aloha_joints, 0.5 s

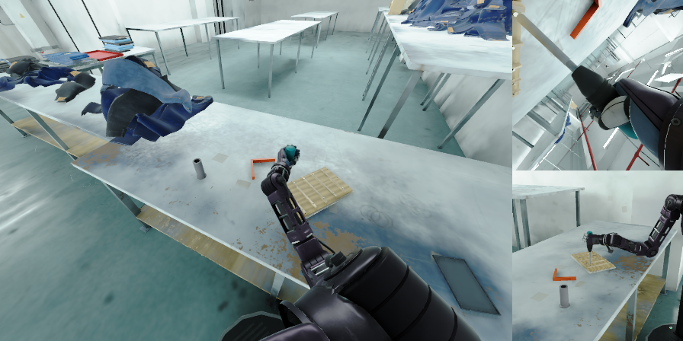R joints 8 18 10 105 -51 -59 -35, 465 -476 192, -8 -100 -2, 99 -8 -7, 0, tips 15 38 101, 18 44 104, 4 39 101, -9 40 100, -22 51 92. Torso joints 666. Base. Head -34 44. Camera 119 -49 630, 59 -40 -70, -56 -83 0
[0.138, 0.314, 0.173, 1.835, -0.889, -1.025, -0.611, 0.00, 0.015, 0.038, 0.101, 0.018, 0.044, 0.104, 0.004, 0.039, 0.101, -0.009, 0.040, 0.100, -0.022, 0.051, 0.092, 0.666, 0.000, 0.000, 0.000, -0.594, 0.776]

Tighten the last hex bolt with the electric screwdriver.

[0.135, 0.310, 0.174, 1.826, -0.894, -1.018, -0.599, 0.00, 0.019, 0.057, 0.092, 0.016, 0.024, 0.091, 0.004, 0.039, 0.101, -0.009, 0.040, 0.100, -0.023, 0.050, 0.091, 0.666, 0.000, 0.000, 0.000, -0.594, 0.776]
